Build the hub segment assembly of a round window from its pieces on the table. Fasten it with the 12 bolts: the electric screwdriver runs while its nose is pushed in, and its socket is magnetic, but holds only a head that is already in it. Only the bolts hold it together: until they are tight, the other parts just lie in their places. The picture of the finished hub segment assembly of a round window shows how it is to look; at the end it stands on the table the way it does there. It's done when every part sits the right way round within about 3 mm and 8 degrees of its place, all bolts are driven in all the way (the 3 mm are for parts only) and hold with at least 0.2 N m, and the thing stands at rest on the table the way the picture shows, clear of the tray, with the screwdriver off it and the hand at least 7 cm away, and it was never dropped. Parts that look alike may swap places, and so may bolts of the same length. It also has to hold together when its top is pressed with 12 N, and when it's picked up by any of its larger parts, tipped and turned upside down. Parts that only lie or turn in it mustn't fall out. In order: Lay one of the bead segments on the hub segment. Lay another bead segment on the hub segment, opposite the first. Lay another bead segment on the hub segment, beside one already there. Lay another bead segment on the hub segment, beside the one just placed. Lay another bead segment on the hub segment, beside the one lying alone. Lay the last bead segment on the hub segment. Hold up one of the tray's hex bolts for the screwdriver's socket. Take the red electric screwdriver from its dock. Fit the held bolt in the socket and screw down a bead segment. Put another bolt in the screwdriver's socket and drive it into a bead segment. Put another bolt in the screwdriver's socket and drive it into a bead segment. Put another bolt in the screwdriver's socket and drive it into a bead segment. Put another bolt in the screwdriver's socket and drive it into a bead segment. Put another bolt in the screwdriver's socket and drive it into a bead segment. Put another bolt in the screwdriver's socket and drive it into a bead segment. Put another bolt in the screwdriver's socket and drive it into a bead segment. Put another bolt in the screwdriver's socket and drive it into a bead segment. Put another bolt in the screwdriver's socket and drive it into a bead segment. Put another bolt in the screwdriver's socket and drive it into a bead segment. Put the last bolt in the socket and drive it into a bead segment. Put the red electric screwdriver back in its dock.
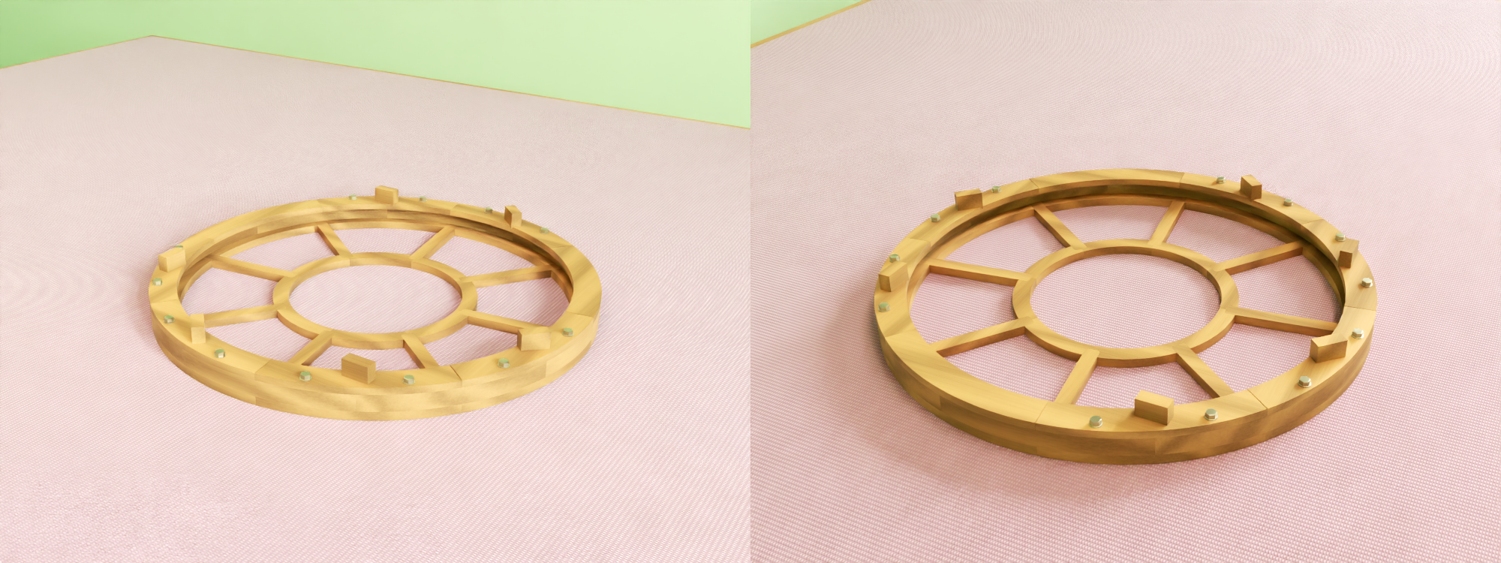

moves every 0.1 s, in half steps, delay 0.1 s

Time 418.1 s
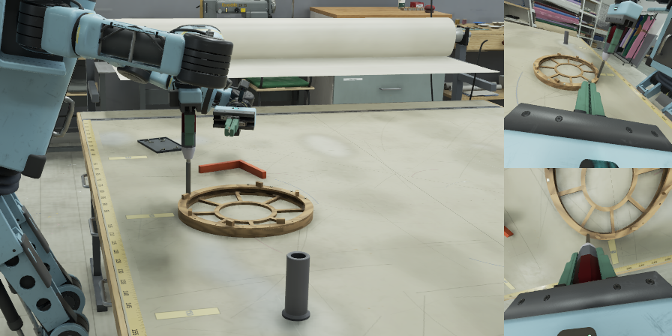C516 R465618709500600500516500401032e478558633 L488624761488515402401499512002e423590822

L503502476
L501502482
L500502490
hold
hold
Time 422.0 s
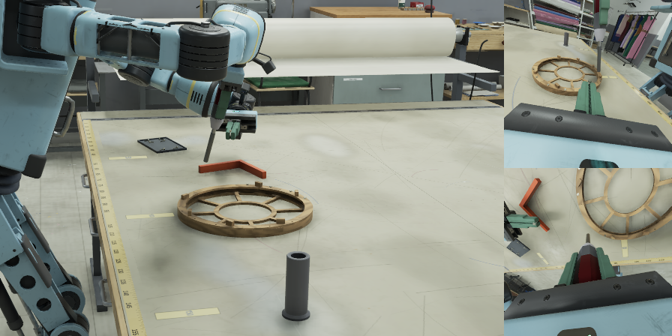C516 R483600717479596519514522404032e477553629 L489624755489514402401500512002e423591820

R518444591485500481500
R520444591485500483500
R520448591487500483500
R518452587489500486500
R515458579489500488500
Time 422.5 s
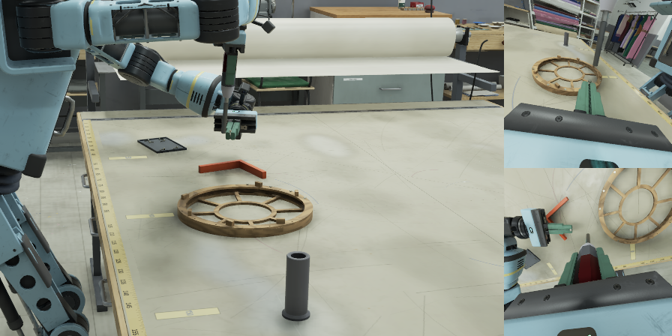C516 R488586742494600505516506402032e482540660 L489625755489514402401500512002e423591819

R511472567492500490500
R510488554496500494500
R507504530498500496500
R503512512
R502510500
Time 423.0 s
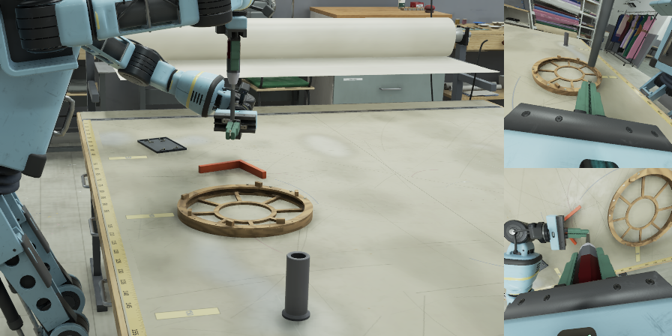C516 R490582756501600499516499401032e477534680 L489624755489514402401500512002e423591819

hold
hold
hold
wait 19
R496500500
R492510500
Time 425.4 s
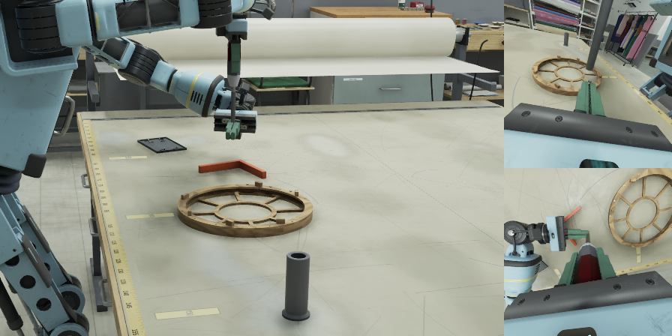C516 R490583756500600500516500401032e477535680 L489624755489514402401500512002e423591819

R488518499
R492520500
R498516498
R500512498
R500508500500514502500
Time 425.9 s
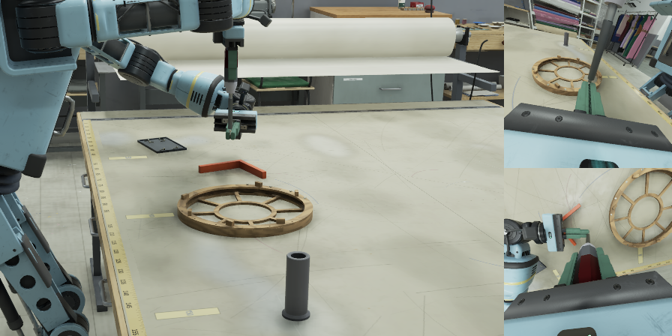C516 R489588756500600500516500401032e478537680 L489624755489514402401500511002e423591819

R500504500500558502500
R500500500500598500500
R500500500500614500500
R498500500500618500500e500490498
R498500500500618500500
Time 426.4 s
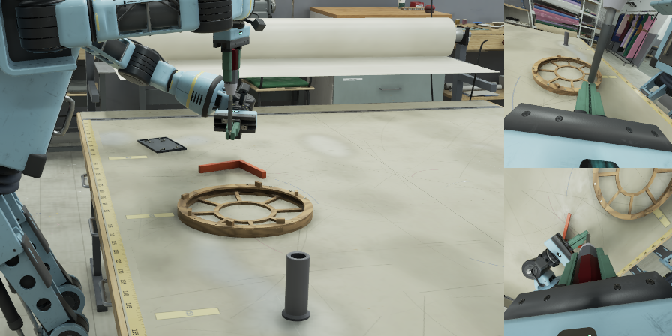C516 R489588756500600500448500415032e478538680 L489625755489514402401500512002e423591819

R498500498500590500500
R500498498500502500500
R500502498500422500500
R502502500500388500500
R502502500500382500500
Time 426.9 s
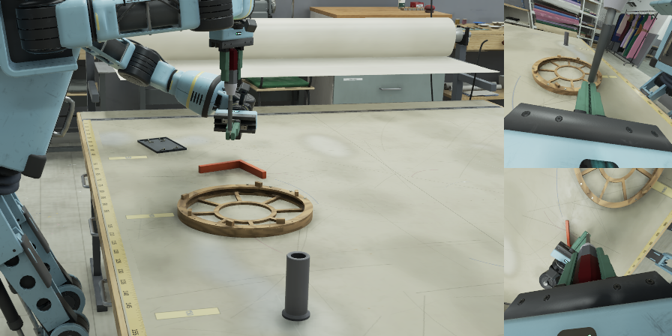C516 R489589755500600500439500420032e478537679 L489625755489514402401500511002e423591820

R500502500500382500500
R498502500500396500500
R500502500500440500500
R500502500500480500500
hold
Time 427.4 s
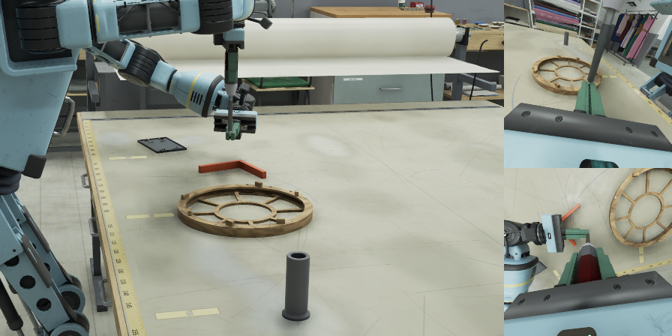C516 R489589756500600500516500401032e478538679 L489625755489515402401500511002e423591820

hold
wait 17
R500502500500532500500
R500500500500578500500
R500500500500608500500
R498502500500618500500e500490500
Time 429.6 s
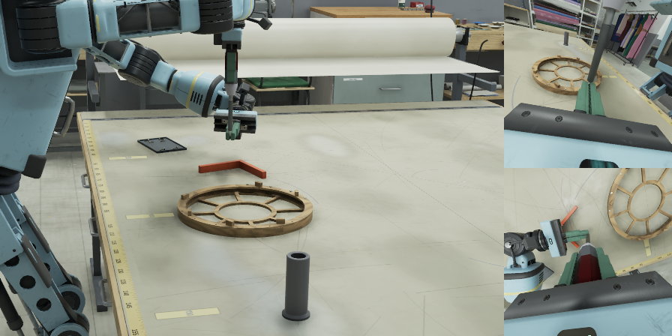C516 R489588756500600500491500400032e478538679 L489625755489515402401500512002e423591820

R498502500500618500500
R498502500500616500500
R498500500500558500500
R498502498500464500500
R500502498500402500500
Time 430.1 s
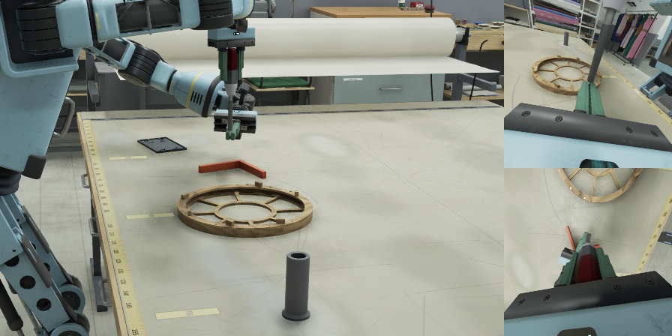C516 R489589756500600500415500448032e478536679 L489625755489515402401500512002e423591820

R502502498500384502500
R502502500500380502500
R500502500500380500500
R498502500500410500500
R498500500500458500500
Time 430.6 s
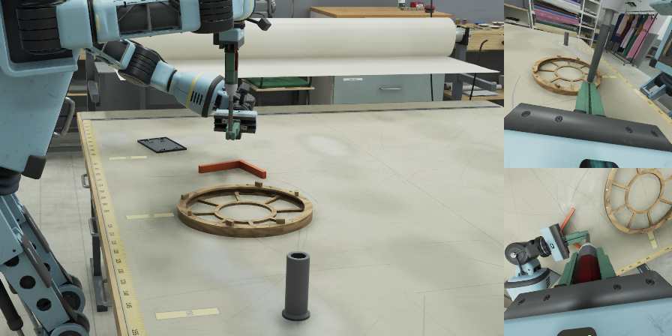C516 R489589755500600500498500400032e478538679 L489625755489514402401500512001e423591820

hold
hold
hold
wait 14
R500498500500500502500
hold
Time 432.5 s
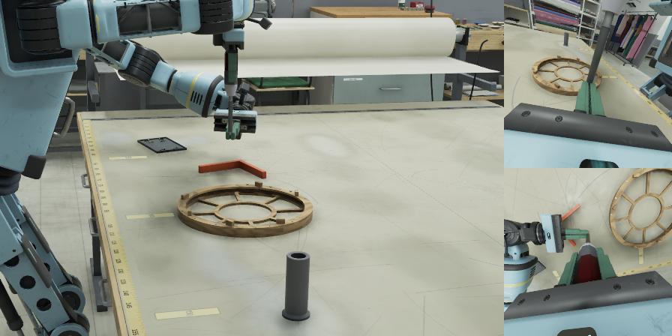C516 R489589755501600500516500401032e478538679 L489625755489514402401500512002e423591820

hold
hold
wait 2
L500500500500500500515
L500500500500500500510
hold
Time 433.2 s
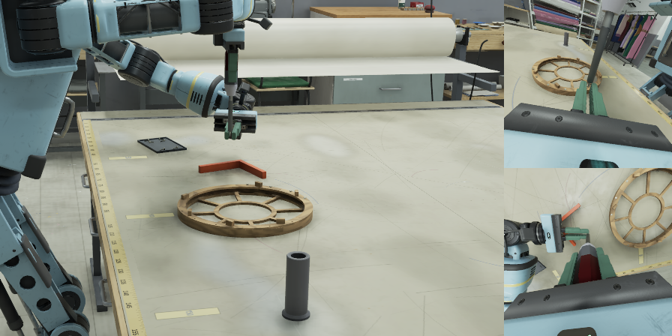C516 R489589755500600500516500401032e478538679 L489625755489514402401500512012e423591820

hold
L500500502
R500494500 L500498508
R500490498 L499496518
R493484484 L492498538506502496500e493482520
R483484465 L482502557512502491503
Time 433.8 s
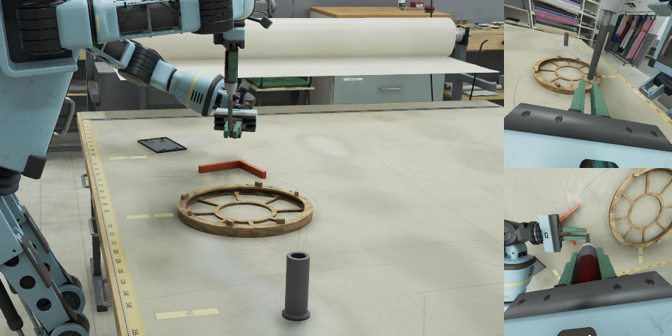C516 R489588755500600500516500401032e478538679 L489624758488514402401500512012e423591821

R474494441 L465506575521504483500
R465512420 L446516584529506475495
R460520410 L438516589535508469500
R460522408 L434518591539512470500
R462524410e502508412 L436518591543516468500
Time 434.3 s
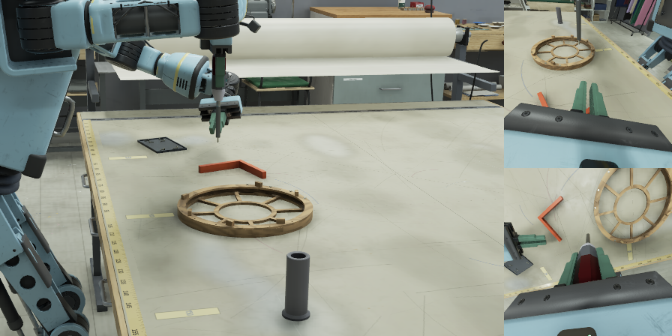C516 R480590736500600500516500401032e481538662 L476627779489541409403517519008e411584837

R462524412 L436518593545518468500
R462524412 L436518595545520468500e434444553
R460524412 L434520595547524470500
R460524412 L434518597547526474500
R462526414 L432518597547528476500
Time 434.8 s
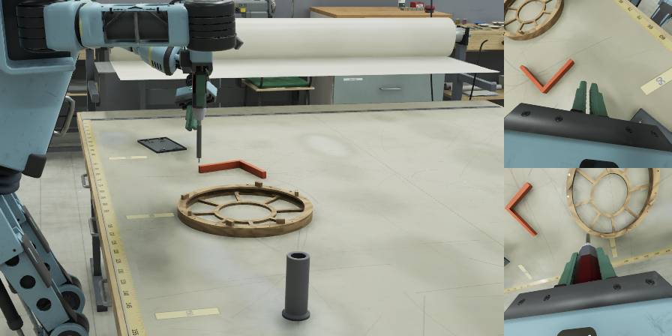C516 R470596713500600500516500401032e480542639 L459632805492577437417530547008e393570853

R467532423 L432516597547528478500
R471540435 L434516597547530480500
R480544455 L436522597545530484500
R491544474 L440526596543528488500
R499534488e494512490 L442532590540526492500
